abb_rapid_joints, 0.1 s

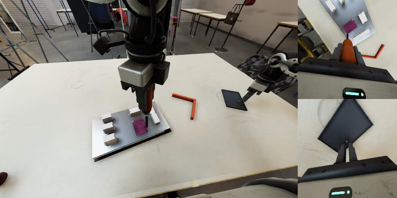R joints 65 77 -68 69 -94 86 -40, 410 -575 38, 0 0 -100, 51 -86 0, 10. L joints 129 9 -101 106 -54 77 -35, 305 -33 219, 1 0 -100, 82 -57 0, 34. Torso joints 304. Base. Head -8 46. Camera 120 -12 418, 69 -10 -72, -15 -99 0
T_ROB_R: MoveAbsJ [65.2,77.3,-68.1,68.8,-94.1,85.8,-40.2], vmax, fine, tool0;
T_ROB_R: g_MoveTo 10.1;
T_ROB_L: MoveAbsJ [128.7,9.2,-100.9,106.2,-53.6,77.3,-35.3], vmax, fine, tool0;
T_ROB_L: g_MoveTo 34.4;
Set_torso [303.7];
Set_base [0.0,0.0,0.0];
Set_head [-8.4,46.1];

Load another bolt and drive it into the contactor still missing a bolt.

T_ROB_R: MoveAbsJ [65.2,77.3,-68.1,68.9,-94.1,85.8,-40.2], vmax, fine, tool0;
T_ROB_L: MoveAbsJ [127.7,8.9,-101.9,107.6,-55.2,75.6,-34.2], vmax, fine, tool0;
T_ROB_L: g_MoveTo 0.0;
